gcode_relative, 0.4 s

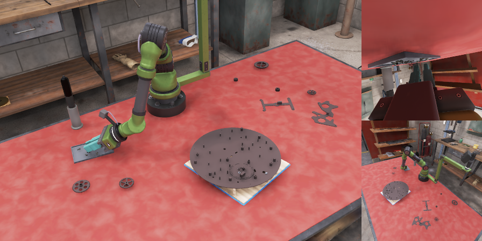R 113 -382 34, -52 -71 -47, 81 -59 0, 13. Camera 1238 -579 917, -72 37 -59, 50 87 -6

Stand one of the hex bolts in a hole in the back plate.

G91 G1 X1.4 Y-2.2 Z-6.6 A-0.2 B0.5 C0.0 S12.5
